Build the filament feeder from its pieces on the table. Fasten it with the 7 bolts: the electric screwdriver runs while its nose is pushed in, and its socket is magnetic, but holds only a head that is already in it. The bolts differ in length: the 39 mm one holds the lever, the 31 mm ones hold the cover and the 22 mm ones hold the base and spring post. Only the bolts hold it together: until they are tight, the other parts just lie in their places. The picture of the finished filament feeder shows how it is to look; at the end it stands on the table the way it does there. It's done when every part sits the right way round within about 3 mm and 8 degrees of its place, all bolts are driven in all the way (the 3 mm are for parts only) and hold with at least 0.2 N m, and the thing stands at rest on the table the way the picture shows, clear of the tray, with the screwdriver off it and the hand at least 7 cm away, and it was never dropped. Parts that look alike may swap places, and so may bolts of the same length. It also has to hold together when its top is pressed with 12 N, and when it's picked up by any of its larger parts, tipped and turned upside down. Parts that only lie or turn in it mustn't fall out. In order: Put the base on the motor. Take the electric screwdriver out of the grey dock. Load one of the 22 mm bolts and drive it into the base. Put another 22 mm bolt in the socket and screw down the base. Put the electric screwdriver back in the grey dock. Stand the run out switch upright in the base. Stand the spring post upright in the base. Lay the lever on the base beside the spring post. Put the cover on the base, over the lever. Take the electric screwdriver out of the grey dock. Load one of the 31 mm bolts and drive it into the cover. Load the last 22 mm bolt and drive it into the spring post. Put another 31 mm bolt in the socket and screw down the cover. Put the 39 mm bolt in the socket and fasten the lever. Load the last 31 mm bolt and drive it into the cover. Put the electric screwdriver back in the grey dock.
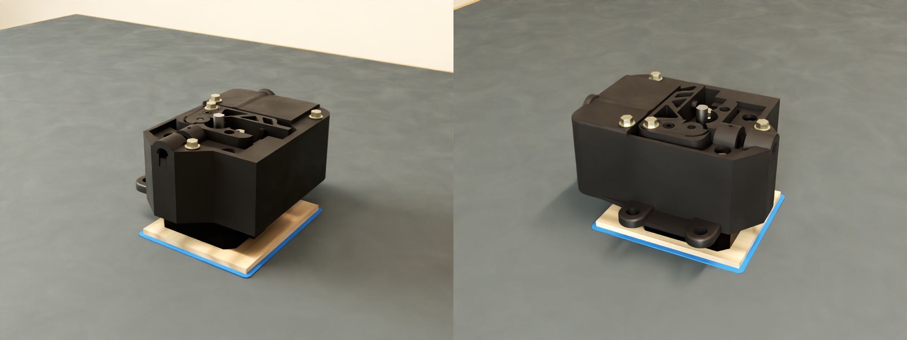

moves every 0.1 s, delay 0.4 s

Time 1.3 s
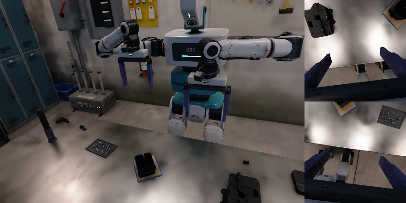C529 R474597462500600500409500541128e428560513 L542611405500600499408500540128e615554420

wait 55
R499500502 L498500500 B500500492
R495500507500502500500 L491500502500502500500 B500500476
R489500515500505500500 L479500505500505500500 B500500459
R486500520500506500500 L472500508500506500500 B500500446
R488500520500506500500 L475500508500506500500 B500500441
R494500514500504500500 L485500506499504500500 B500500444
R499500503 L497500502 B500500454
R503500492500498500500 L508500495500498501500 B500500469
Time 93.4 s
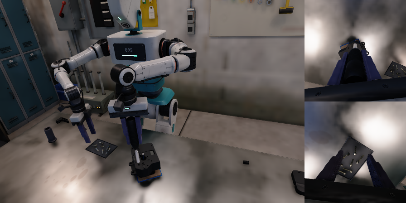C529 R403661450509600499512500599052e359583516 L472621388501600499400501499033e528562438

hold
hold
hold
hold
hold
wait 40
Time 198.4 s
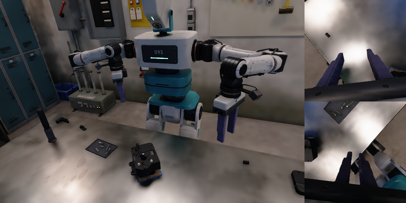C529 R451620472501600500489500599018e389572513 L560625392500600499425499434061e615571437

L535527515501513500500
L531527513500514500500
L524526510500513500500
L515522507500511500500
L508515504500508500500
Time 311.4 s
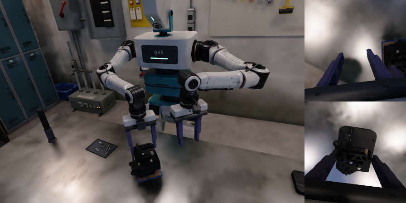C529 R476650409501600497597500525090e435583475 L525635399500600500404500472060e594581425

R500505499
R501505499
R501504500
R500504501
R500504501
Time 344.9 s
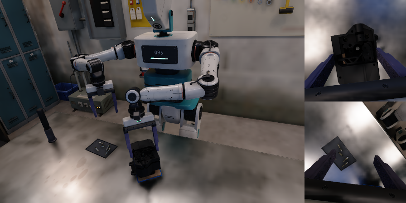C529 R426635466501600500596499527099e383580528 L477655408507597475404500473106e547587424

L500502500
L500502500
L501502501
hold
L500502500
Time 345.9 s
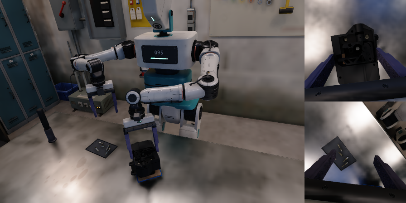C529 R426635466501600500596499527099e383580528 L477656408507597475404500473106e547588424

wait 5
Le498479497
hold
hold
L500501500500500500500
hold
hold
L500501500
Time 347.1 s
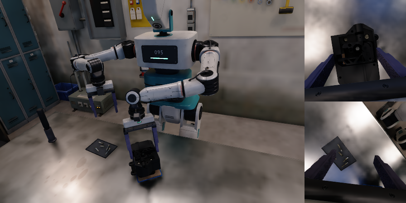C529 R426635466501600500596499527099e383580528 L477656408507597475404500473106e547582423

hold
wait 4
L500501500500500500514
L500501500500500500509
hold
hold
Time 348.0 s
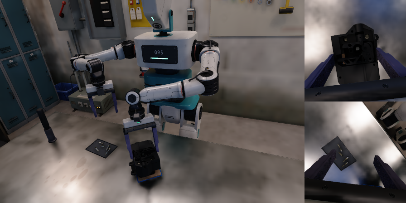C529 R426635466501600500596499527099e383580528 L477656408507597475404500473106e547582423

hold
hold
L500500500
hold
hold
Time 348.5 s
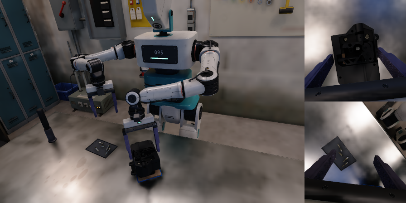C529 R426635466501600500596499527099e383580528 L477657408507597476404500473115e547583424

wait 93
L500498501
L499494502
L499488502
L499484504
L499479504
L499472503
L499471502
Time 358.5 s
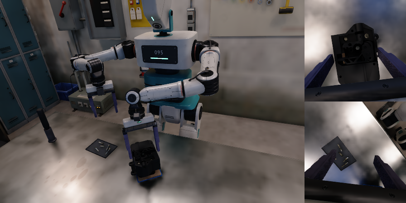C529 R426635466501600500596499527099e383580528 L477655408507597475404500473115e547582423

L500478500
L500488500
L500495500
hold
L500500500
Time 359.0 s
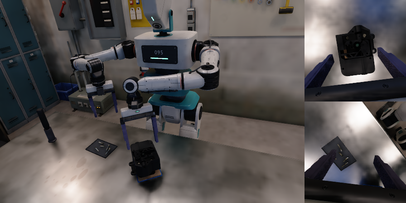C529 R426635466501600500596499527099e383580528 L477643410507597475404500473115e547576423

hold
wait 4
L499500500 B500500497
R498500502 L497500501499501500500 B500500492
R496500506500501500500 L493500503499502500500 B500500485
R495500509500502500500 L490500504500502500500 B500500478
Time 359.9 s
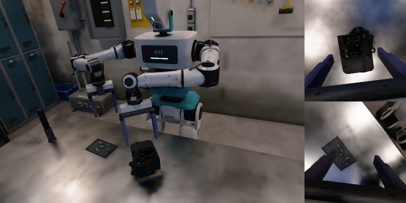C529 R426635466501600500596499527099e383580528 L477639410507597475404500473115e547574423

R494500510500503500500 L488500505500503500500 B500500472
R494500509500503500500 L488500506500503500500 B500500466
R495500509500503500500 L489500506500503500500 B500500460
R495500510500503500500 L489500506500503500500 B500500454
R496500510500503500500 L489500507500503500500 B500500448
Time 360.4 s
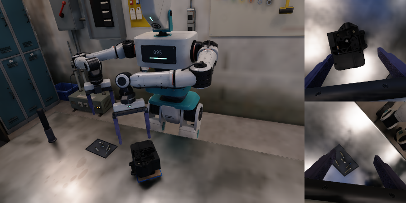C529 R420635474500600500598500520099e383580536 L466639413505597475402500481115e539574423

R497500510 L490500507 B500500443
R497500510500502500500 L491500507500502501500 B500500439
R498500509500503500500 L492500506500503501500 B500500434
R499500508 L493499506 B500500430
R499500508501502500500 L494499506499502500500 B500500427
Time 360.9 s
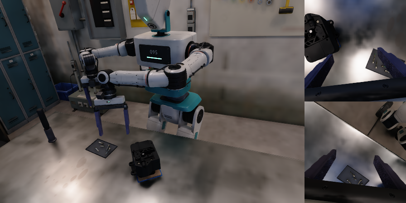C529 R409635498500600500600500497099e385580565 L440639429499597474400500504115e515574424

R499500507 L496500506 B500500424
R500500506500501500500 L497500506500502500500 B500500422
R501500505500501500500 L497500505 B500500420
R501500504500501500500 L498500504 B500500419
R500500503500501500500 L499500503 B500500418
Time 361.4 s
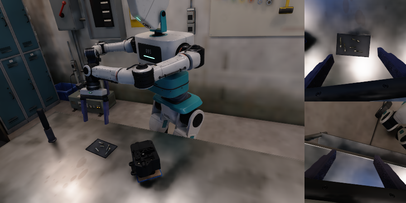C529 R403635532500600500594500466099e399579603 L412639457491597475406500534115e484574432

R500500502 L499500502500501501500 B500500418
B500500418
L500500500 B500500419
B500500420
R499500498 L501500498 B500500422
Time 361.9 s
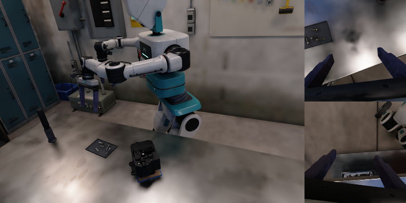C529 R409635570500600500578500437099e428579639 L392639496484597480422500563115e453574450

R499500497 L501500496500499500500 B500500425
R498500497500499500500 L500500495 B500500428
R497500497500498500500 L499500495500499500500 B500500431
R496500496 L499500494500498500500 B500500435
R495500495500499500500 L499500492 B500500440
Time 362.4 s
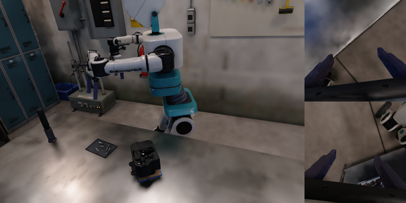C529 R425635602500600500555500416099e465579661 L387639536478596486446500584115e430574474

R494500495500498500500 L498500491501498500500 B500500445
R494500495500498500500 L497500491501498500500 B500500450
R493500494500498500500 L497500491500498500500 B500500455
R493500494500497499500 L497500490500498500500 B500500461
R492500494500497499500 L496500489500498500500 B500500467
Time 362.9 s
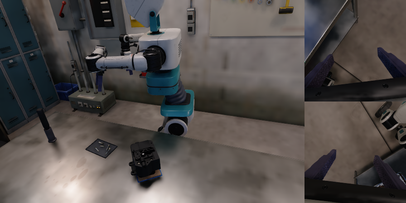C529 R442635621500600499535499406099e496579670 L390639566475596491466500594115e417574496

R491500494500498500500 L495500488500497500500 B500500474
R491500494500497500500 L495500488500497500500 B500500480
R491500494500497500500 L495500488500497500500 B500500487
R490500493500497500500 L495500488500497500500 B500500493
R490500493500497500500 L495500488500497499500
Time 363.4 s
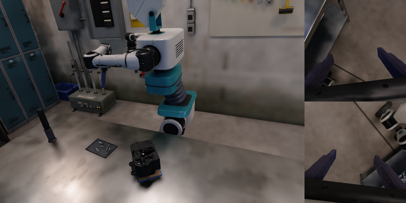C529 R452635629501600499524499403099e513580671 L394639580474596494477500597115e410574508

R492500495 L496500489500498499500
R494499497500499501500 L498500493500498500500
R497499498500499501500 L499500496
hold
hold
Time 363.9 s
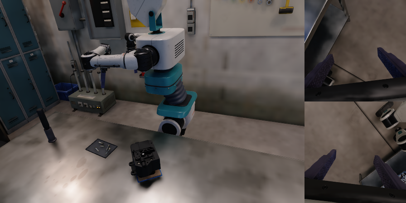C529 R451635627501600499526499404099e513581669 L394639577475597494475500597115e407574507

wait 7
B502500500
B510500501
R499500500 L499500499 B524500502
R497501500 L498502499 B538500504
R496502500 L497502499 B549500505
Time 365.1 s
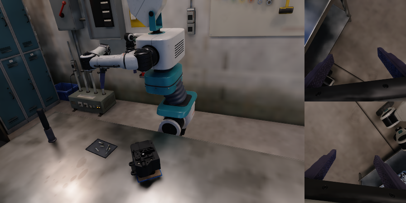C529 R450635627500600499527499404099e511581669 L393639576475597493473500596115e406574505

R497501499500499500500 L498501498500499500500 B555500505
B557500505
B554501505
B547501504
B536500503
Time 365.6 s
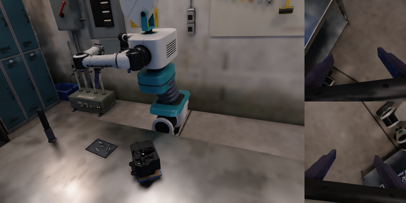C529 R434635632500600499528499404099e495581675 L379639580475597493472499596115e392574510

R502499500 L502499501 B522500502
R503499501500501500500 L502499502
R503499501 L502499501500501500500
R503499500 L502499501
hold
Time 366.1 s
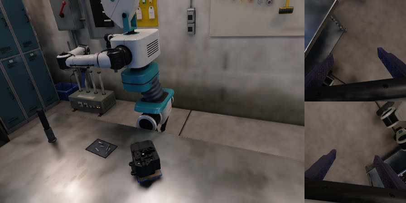C529 R407635642500600499531499405099e467581686 L352640589475597493470499595115e367574519

hold
hold
hold
hold
hold
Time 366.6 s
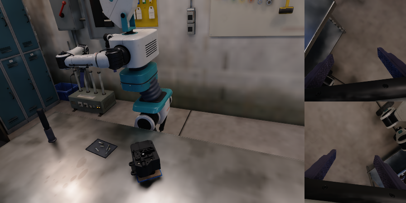C529 R406635643500600499530499405099e466581687 L351639590475597493471500596115e366574520

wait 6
R499500499 L499500498 B500500507
R494500496500498500500 L497500492500498500500 B500500519
R487500490500496500500 L495500483500496500500 B500500534
R484500486500495500500 L493500477500495500500 B500500547
R484500485500494500500 L494500475500495500500 B500500557
R486499486500495500500 L497500477500495500500 B500500565
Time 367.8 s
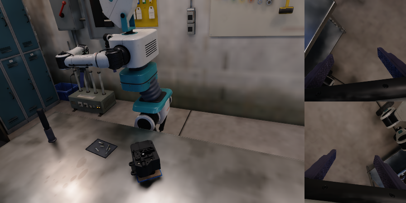C529 R405635642500600499531499405099e465581687 L351639589475597493470500595115e366574519

R489499487500496500500 L499500481500496500500 B500500570
R493500490500497500500 L500500487500497499500 B500500571
R497501495 L500500493500498499500 B500500568
R500500500500500501500 L500500500 B500500563
R503500505500501501500 L500500507500501500500 B500500555
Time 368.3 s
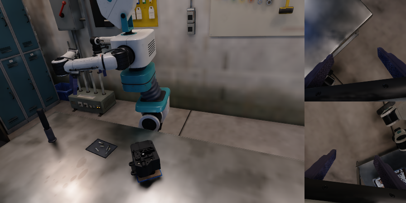C529 R383635619501600499556499417099e431582676 L345639553478596486445499583115e375574489

R505500510500503501500 L498500512500503500500 B500500545
R506500514500504500500 L496500517499504500500 B500500532
R507500518500505500500 L495500522499505500500 B500500518
R508500522500506500500 L494500525500506500500
R508500520500505500500 L495500524500505500500
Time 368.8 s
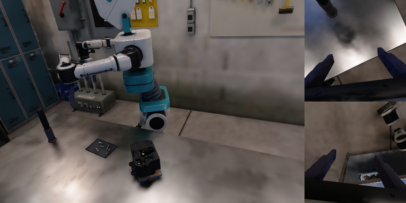C529 R369635591500600499576499435099e400582659 L350639517483597481424499565115e395574463

R506500514500503500500 L497500518500503501500
R503500507500502500500 L498500509500502501500
R502500503 L499500503
hold
hold
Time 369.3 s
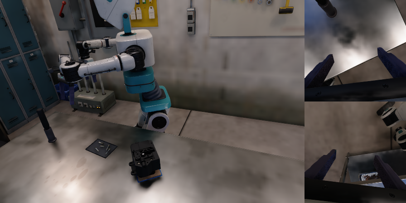C529 R370635594500600499574500433099e400581662 L349639521483597481426500567115e397574468

hold
hold
hold
hold
hold
hold
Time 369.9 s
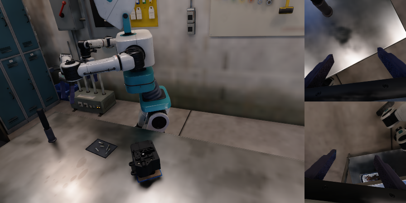C529 R371635596500600499573500432099e402581664 L349639524482597481427499568115e396573470

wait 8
L499496499
L498491496501501499500
L497483490502503498500
L495475484502504497500
L492471476503505496500
L490471467503505496500
L489474461503505496500
L488476460503504496500
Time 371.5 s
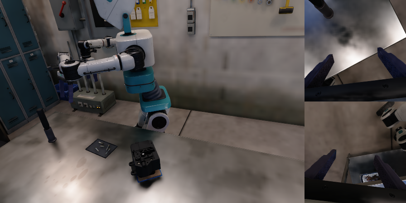C529 R371635596500600499573500432099e402581664 L348635521483597483429499570115e397572468

L487479459502504497500
L487482458502504497500
L487487457502504496500
L486492457502505496500
L487499460503506496500
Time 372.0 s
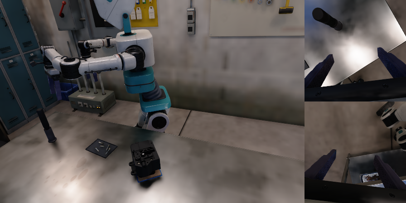C529 R371635596500600499573500432099e402581664 L343620503489599490435500576115e402565456

L489507465503506496500
L493510476502504497500
L496509487501503498500
L498506495
hold
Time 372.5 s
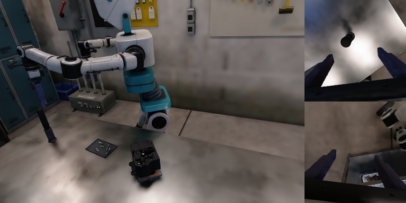C529 R371635596500600499573500432099e402581664 L337614479496600497443500582115e406563450

L500500500500500500500
L500500500500500500460
L500500500500500500460
L500500500500500500460
L500500500500500500460
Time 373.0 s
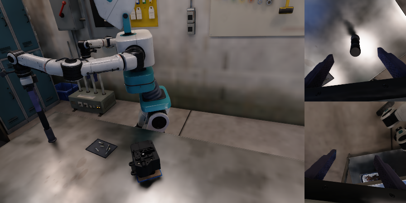C529 R371635596500600499573500432099e402581664 L335618472499600499447500585115e406565450

hold
hold
hold
hold
hold
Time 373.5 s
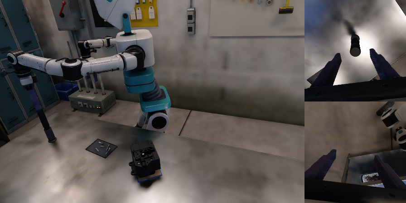C529 R371635596500600499573500432099e402581664 L335618472499600500447500585075e406565450

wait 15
L500503500
L499508501
L499518501
L500527501
L500533500
L499536500
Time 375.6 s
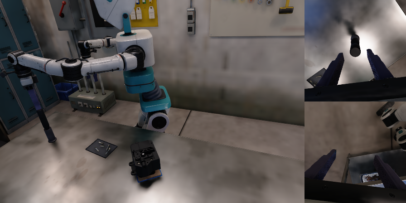C529 R371635596500600499573500432099e402581664 L335619472499600500447500585061e406565450

L499537499
L499536498
L499530498
L499524500
L500517501
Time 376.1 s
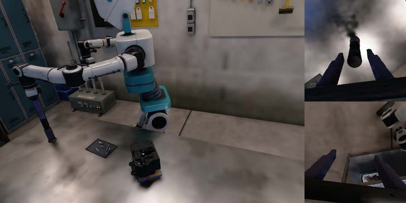C529 R371635596500600499573500432099e402581664 L335636472500600499447500585061e406572449

L500511500
L500505500
hold
hold
L500500500500500500460
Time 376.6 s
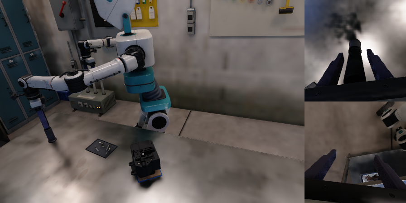C529 R371635596500600499573500432099e402581664 L334650472499600500447500585061e406579449

L500500500500500500460
L500500500500500500460
hold
L500500500500500500461
hold
hold
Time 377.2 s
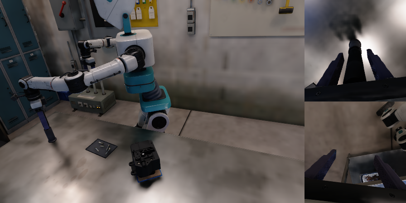C529 R371635596500600499573500432099e402581664 L334651472499600500447500585050e406580449

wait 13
L500499500
L500495500
L500490501
L501483501
L501477500
L500469499
L500463499
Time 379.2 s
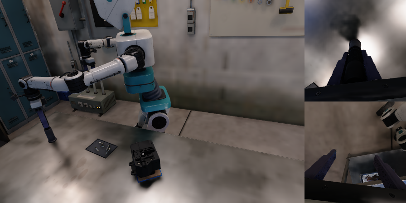C529 R371635596500600499573500432099e402581664 L334650472499600500448500585033e406580449

L500458500
L500457501
L500460501
L500467501
L500476500
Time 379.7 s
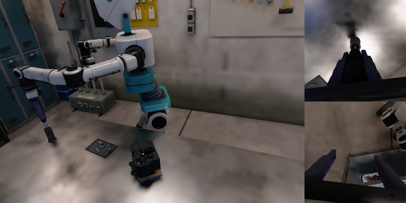C529 R371635596500600499573500432099e402581664 L334634471499600500447500585033e406573448

L500485500
L500493500
hold
L500499500
hold
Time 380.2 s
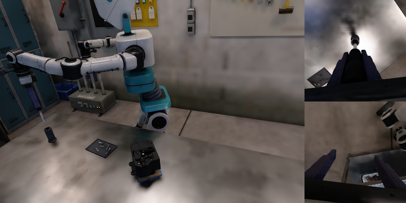C529 R371635596500600499573500432099e402581664 L334616472499600500447500585033e405565451

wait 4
B500500502
R499500498500499500500 L502499497 B500500508
R497500493500498500500 L506499491500498500500 B500500518
R496500488500497500500 L509499484500496500500 B500500527
R495499485500496500500 L511499480501496500500 B500500536
R495499485500496500500 L512499481501497500500 B500500544
